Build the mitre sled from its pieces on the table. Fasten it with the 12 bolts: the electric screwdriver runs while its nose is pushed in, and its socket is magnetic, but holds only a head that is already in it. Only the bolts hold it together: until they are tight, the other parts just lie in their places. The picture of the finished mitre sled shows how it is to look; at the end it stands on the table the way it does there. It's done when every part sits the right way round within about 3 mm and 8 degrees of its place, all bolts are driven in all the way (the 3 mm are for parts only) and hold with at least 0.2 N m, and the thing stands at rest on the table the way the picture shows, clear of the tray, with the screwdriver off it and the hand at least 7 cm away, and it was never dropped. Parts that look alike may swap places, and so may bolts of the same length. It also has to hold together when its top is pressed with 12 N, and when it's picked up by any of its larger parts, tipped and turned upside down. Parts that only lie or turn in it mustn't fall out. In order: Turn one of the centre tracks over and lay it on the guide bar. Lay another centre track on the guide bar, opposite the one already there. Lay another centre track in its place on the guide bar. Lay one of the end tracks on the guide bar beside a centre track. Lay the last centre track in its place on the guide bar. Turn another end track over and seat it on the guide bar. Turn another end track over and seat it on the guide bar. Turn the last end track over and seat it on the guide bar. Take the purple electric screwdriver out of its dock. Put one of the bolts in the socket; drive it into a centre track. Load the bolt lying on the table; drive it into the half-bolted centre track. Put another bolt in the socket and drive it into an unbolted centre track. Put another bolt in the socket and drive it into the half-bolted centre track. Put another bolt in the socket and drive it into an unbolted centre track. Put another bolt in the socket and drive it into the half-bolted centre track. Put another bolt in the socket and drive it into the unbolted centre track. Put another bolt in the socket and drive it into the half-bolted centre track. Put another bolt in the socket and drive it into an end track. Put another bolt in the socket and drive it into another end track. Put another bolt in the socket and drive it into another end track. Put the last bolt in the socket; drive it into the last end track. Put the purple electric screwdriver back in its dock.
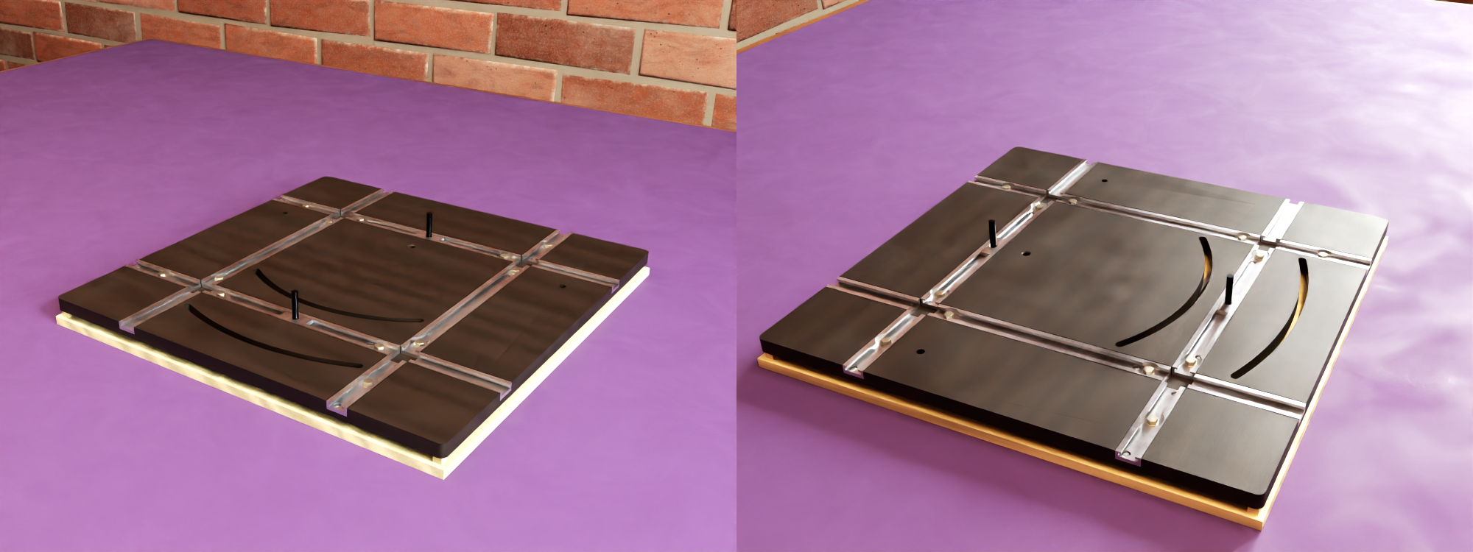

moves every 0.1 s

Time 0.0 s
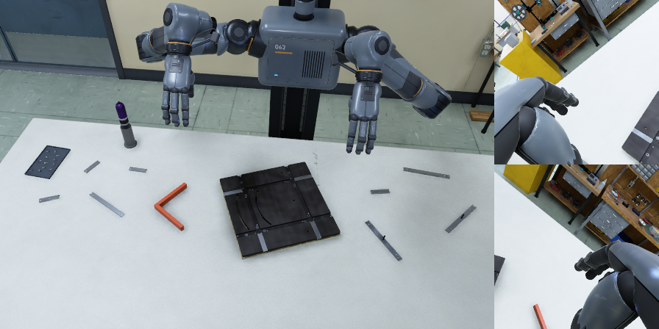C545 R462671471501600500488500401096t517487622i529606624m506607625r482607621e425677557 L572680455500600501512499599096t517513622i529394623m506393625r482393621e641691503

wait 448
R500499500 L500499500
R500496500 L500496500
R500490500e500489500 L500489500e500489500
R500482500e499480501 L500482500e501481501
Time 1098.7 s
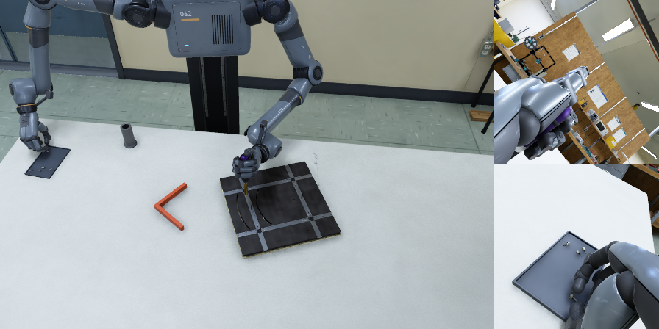C545 R319763528525597502492504400002t518533607i525560609m506544575r487541566e344640578 L487721468408477469464520591000t570406579i525453584m506464572r487463572e560720583

hold
hold
L501507501
L501507501i500500498m500499500r500499499
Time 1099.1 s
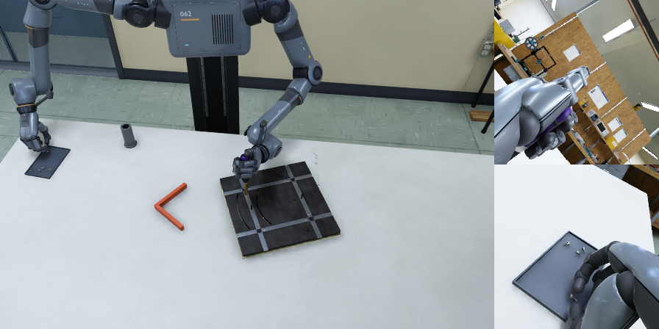C545 R319763528525597502492504400002t518533607i525560609m506544575r487541566e344640578 L487721468408477468464520591000t570407579i525453584m506464573r487462573e559721583

hold
Li500501497m500499495r500500495
Li500500498m500499500r500499499
Lm500499499
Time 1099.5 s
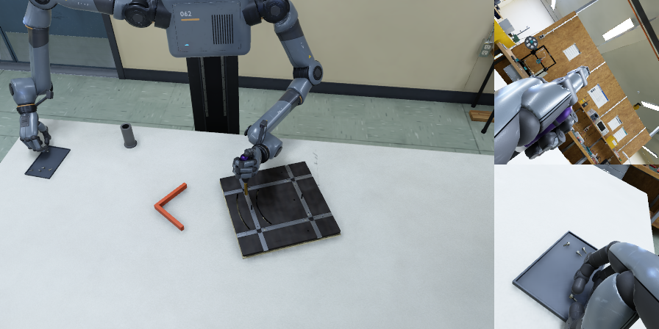C545 R319763528525597502492504400002t518533607i525560609m506544575r487541566e344640578 L487721468408478469464520591000t570407579i525453584m506464574r487462573e560721583

Lr500499499
Lm500499499r500499499
hold
hold
Li500502496m500500493r500501493
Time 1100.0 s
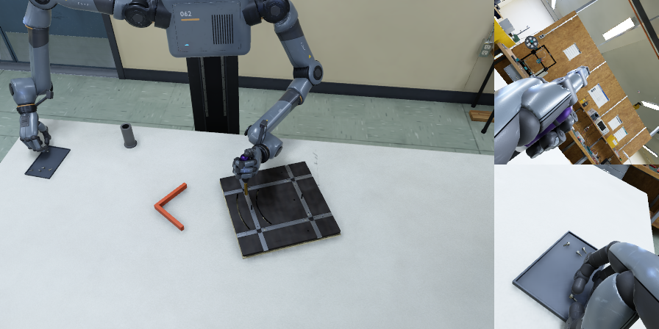C545 R319763528525597502492504400002t518533607i525560609m506544575r487541566e344640578 L487721468408478469464520591000t570407579i525452585m506463575r487461575e560720583

hold
hold
hold
Lr500500496
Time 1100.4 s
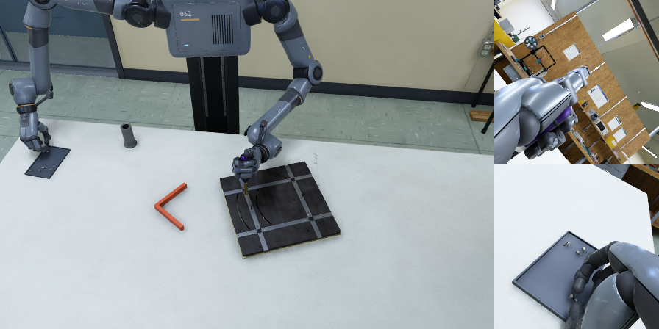C545 R318763528525597502492504400002t518533607i525560609m506544575r487541566e344640578 L487721468408477469464520591000t570407579i525453584m506464573r487463572e560721583

Li500501498
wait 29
R500500499
R500500498
R500501497
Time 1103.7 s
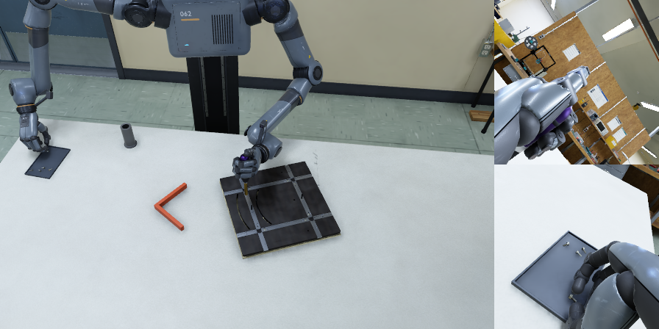C545 R318763528525597502492504400002t518533607i525560609m506544575r487541566e343640578 L487721468408477469464520591000t570407579i525453584m506464573r487463572e560721583

R500502496500499500500
R500502495
R500502495500499500500
R499503496
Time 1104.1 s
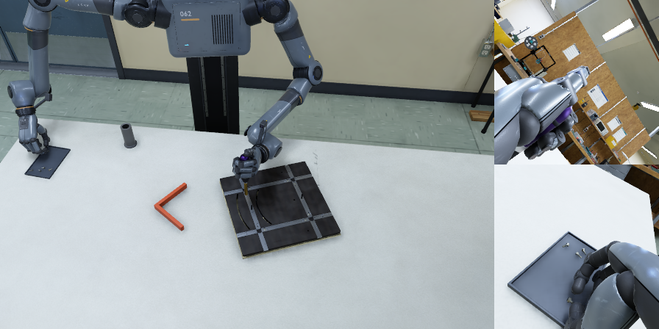C545 R318764526525597502494504400002t518533607i525560609m506544575r487541566e343642578 L487721468408477469464520591000t570407579i525453584m506464573r487463572e560721583

R500504497
R500504498
R500504498
R501504499
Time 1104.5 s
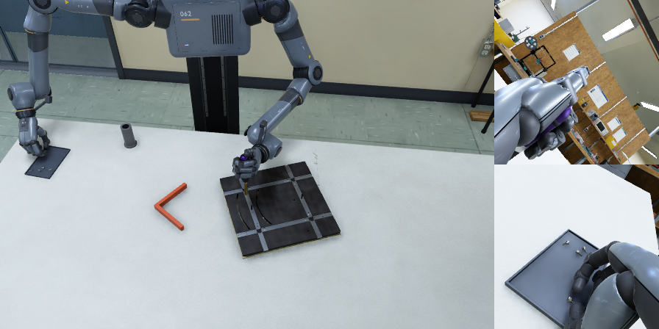C545 R318766525525597502494504400002t518533607i525560609m506544575r487541566e343644578 L487721468408477469464520591000t570407579i525453584m506464573r487463572e560721583

R501505499
R500504499
R500503500
R501500500
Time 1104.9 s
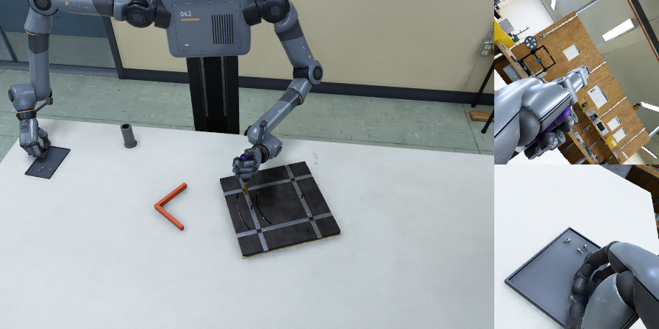C545 R318767525525597502494504400002t518533607i525560609m506544575r487541566e342646579 L487721468408477469464520591000t570407579i525453584m506464573r487463572e560720583

Rt499500501
R500500499
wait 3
Rt500501500i500498500
Rt500504500i500495500
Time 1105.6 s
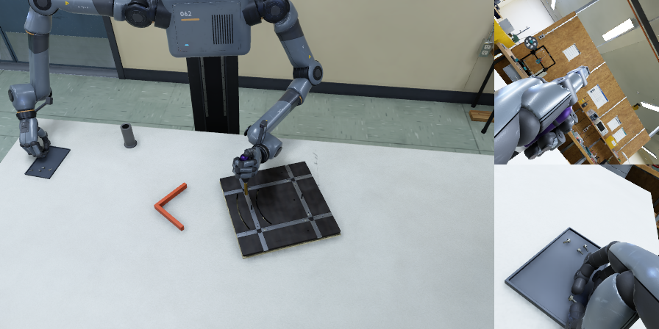C545 R318767525525597502494504400001t517534607i525559609m506544575r487541566e342646578 L487721468408477469464520591000t570407579i525453584m506464573r487463572e560721583

hold
Rt500504500i500495500
Rt500503500i500495500
Rt500503500i500495500
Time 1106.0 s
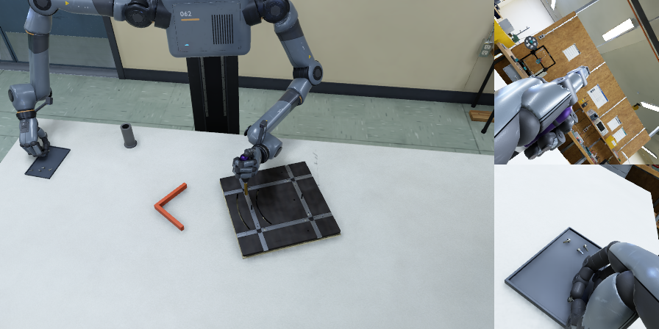C545 R318767525525597502494504400000t517538607i524553609m506544575r487541566e342646578 L487721468408477469464520591000t570407579i525453584m506464573r487463572e560721583

Rt500503500
Rt500503500
Rt500500499i500498499
Rt501502498i500496497m500500498r500500499
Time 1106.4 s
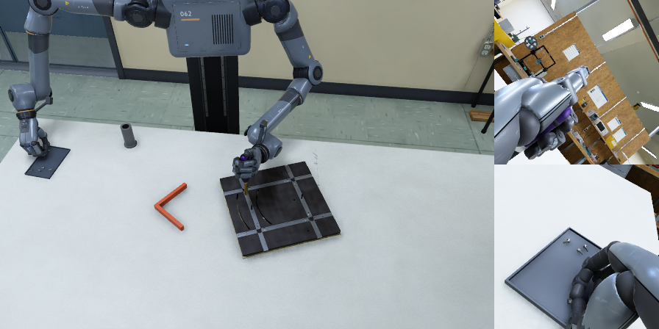C545 R318767525525597502494504400000t517539607i524551609m506544574r487541566e342646578 L487721468408477469464520591000t570407579i525453584m506464573r487463572e560721583

Rm500500497r500500497
Rt501503499i500496498
Rm500500497r500500497
Rm500500497r500500497
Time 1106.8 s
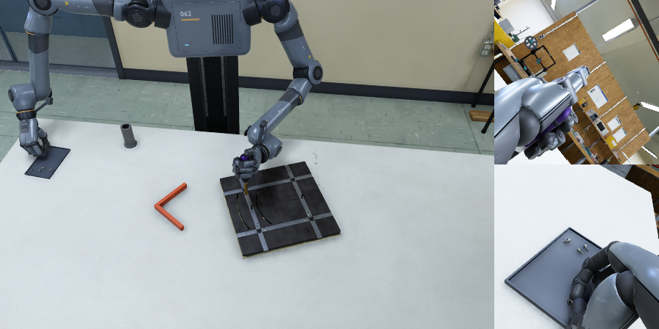C545 R318767525525597502494504400000t517539607i524550609m506544571r487541563e342646578 L487721468408477469464520591000t570407579i525453584m506464573r487463572e560721583

Rm500500497
Rr500501498
Rm500500498
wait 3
R501498500
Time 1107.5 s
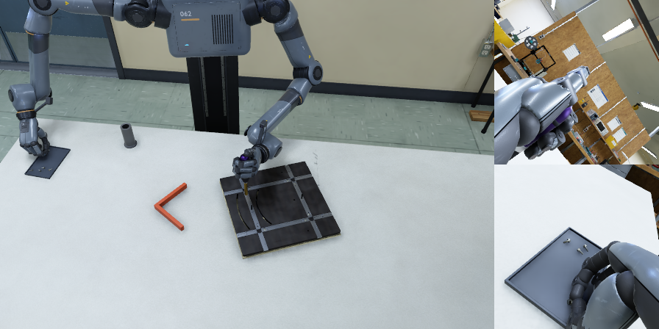C545 R318767525525597502494504400000t517539607i524550609m506544568r487542560e342646578 L487721468408477469464520591000t570407579i525453584m506464573r487463572e560721583

R501495500 L502506500
R502492499 L502505501
R506490498
R512489496501499499500 L502503500
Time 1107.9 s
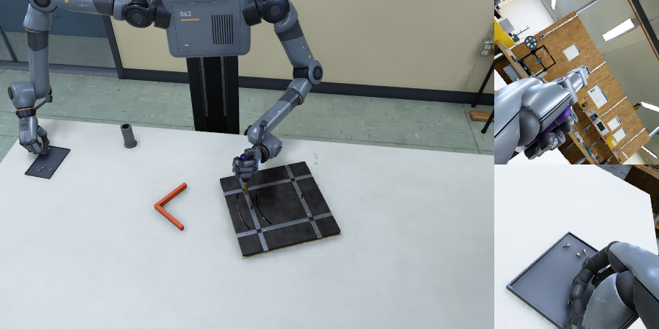C545 R320763525525597502494504400000t517539607i524550609m506544568r487542560e343641578 L487721468408477469464520591000t570407579i525453584m506464572r487463572e560721583

R520488493502499498500 L502502500
R529490489502500497500 L502501501
R537492486502500496500 L502498501
R543492484503499496500 L501494500
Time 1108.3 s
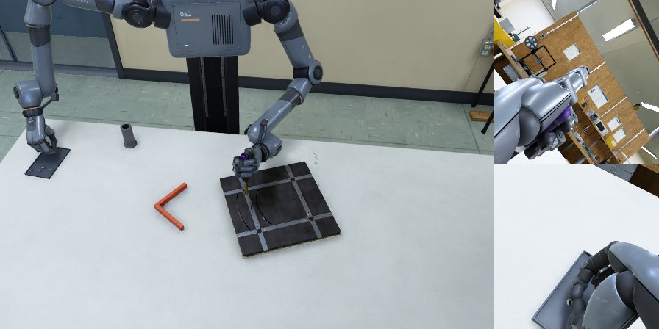C545 R331759520529596505494507400000t517539607i524550609m506544568r487542560e345636577 L487720468408477469464519591000t570406579i525453584m506464572r487463572e560721583

R546493484504499496500 L501490500
R547494483503499495500 L500486501
R546496484503499495500 L498487502
R546496483503499495500 L496485502501501500500
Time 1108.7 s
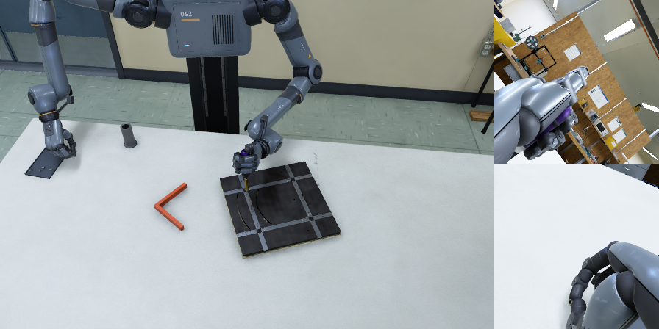C545 R352757513535593510497512401000t517539607i524550609m506544568r487542560e346633575 L487715468408477468464518592000t570406579i525453584m506465572r487463572e559721585

R546495483503499495500 L494483502501502500500
R546495484503499496500 L492484502500502499500
R544495486503499496500 L492485503499502499500
R537496489503499496500 L492487503499502500500
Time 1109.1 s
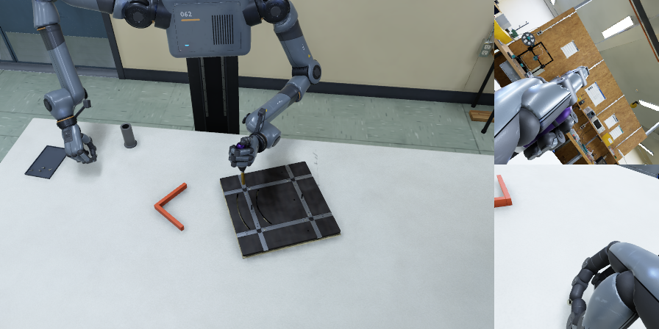C545 R372755506541590515499517401000t517539607i524550609m506544568r487542560e345636575 L484708469407477471467518593000t570406579i525453584m506465572r487463572e559721585

R530497490503499496500 L492489503500502500500
R527497490503499495500e496516497 L491490503500503500500e500500497
R527497489504499494500e498518494 L490491503499503499500
R527498491506498493500 L489491503500503499500
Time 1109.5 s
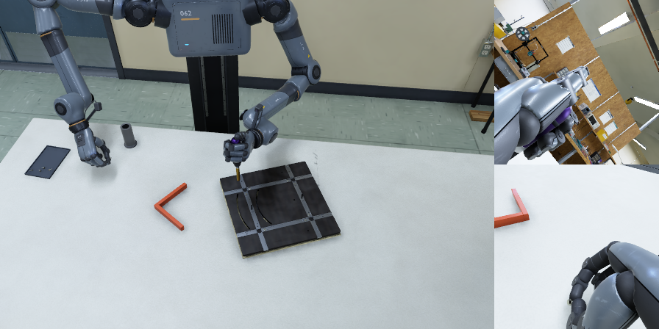C545 R384753501546587516500518402000t517539607i524550609m506544568r487542560e344641574 L480705471406477475470519594000t569406579i525453584m506465572r487463572e558722584

R532498494509497492500t501504498 L488488503500504500500
R537500494512497489500 L484489505499505500500
R536499490511497488500 L481489505499505500500
R535496487510497487500 L479488506499506500500
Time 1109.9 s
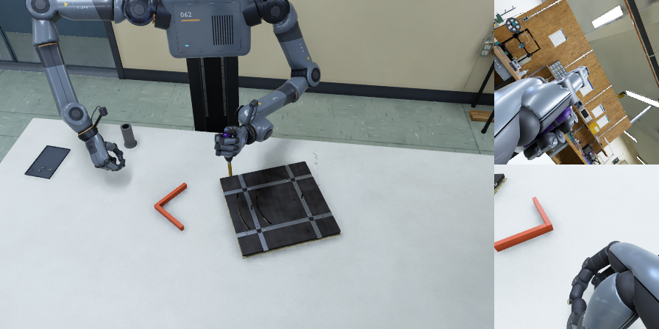C545 R399752497558576529508531405000t517539607i524550609m506544568r487542560e344649567 L473699473405476482477519595000t569406579i525453584m506465572r487463572e557722582

R534496488511497486500e505518476 L478488507499506500500
R533497487511497486500 L478489508499506500500e498498490
R533497485510497487500 L478490507499506500500
R533498486510497487500 L480492506499505499500
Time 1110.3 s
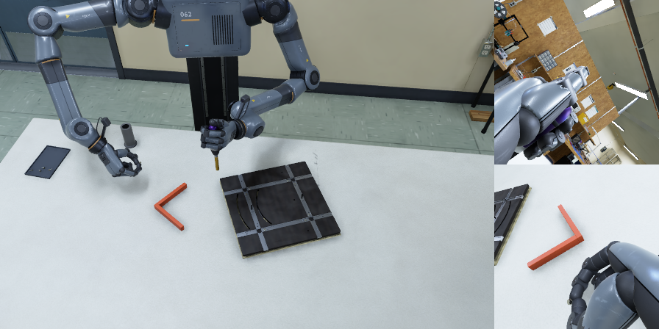C545 R414750492570557543520543412000t517539607i524550609m506544568r487542560e346657555 L463694476404475491485521597000t569406579i525453584m506465572r487463572e556721577

R534499487510498487500e511527478 L481495506500504499500
R534498487510498488500 L481494507500504500500e493502494
R534499488510498488500 L481496507500503500500
R535498487510498488500 L483498506499502500500
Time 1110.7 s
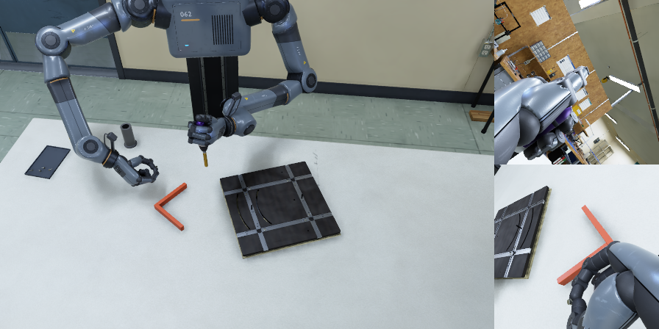C545 R430748486577535554532551420000t517539607i524550609m506544568r487542560e353669544 L454692479403475496491521597000t569406579i525453584m506465572r487463572e553722574

R535499487510497488500 L486502506499502499500
R534499488510497488500 L488502505
R535498489510498488500 L489503504500501500500
R533498491510499489500 L491503503500501500500
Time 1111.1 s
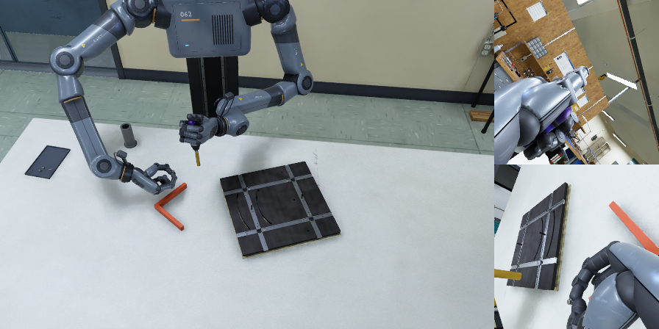C545 R445747481579511561546556431000t517539607i524550609m506544568r487542560e363679534 L449694481403474498493521597000t569406579i525453584m506465572r487463572e549724574

R531498494509499490500 L494502502
R527498498506499492500 L496502502
R523497501504499495500 L496503502
R516497504503499497500
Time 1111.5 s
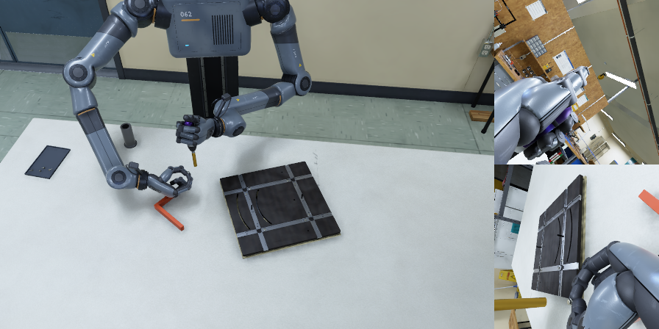C545 R457745479578495563554556438000t517539607i524550609m506544568r487542560e371686530 L446695482403474499493521597000t569406579i525453584m506465572r487463572e548724574

R511497505 L499501501
R507498505 L500501500
R504498503 L500501500
hold
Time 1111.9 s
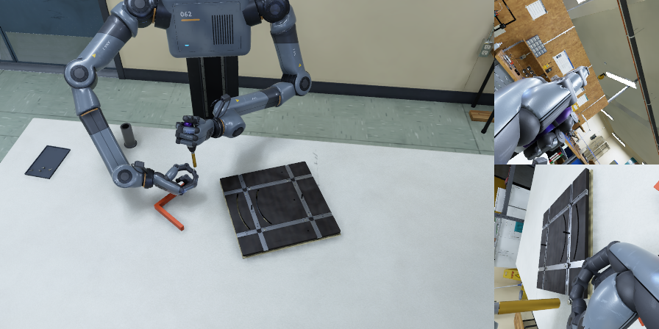C545 R461744481577493563555557439000t517539607i524550609m506544568r487542560e372686530 L446696482403474499493521597000t569406579i525453584m506465572r487463572e548724574

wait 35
Rt502503499
hold
hold
hold
hold
hold
hold
hold
hold
L500501500
L500502500
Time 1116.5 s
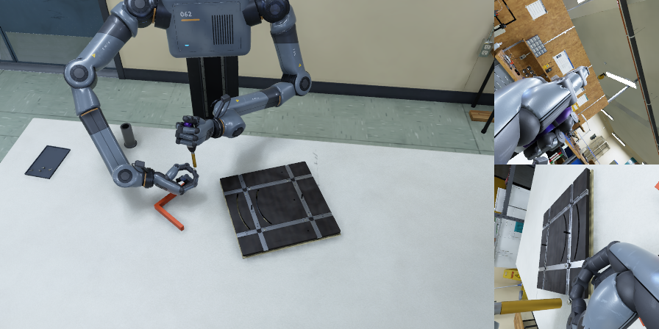C545 R461744481577493563555557439000t517539607i524550609m506544568r487542560e372686530 L446696482403474499493521597000t569406579i525453584m506465572r487463572e548724574

L500502500499500500500
L500502500499500501500
L500502500
hold
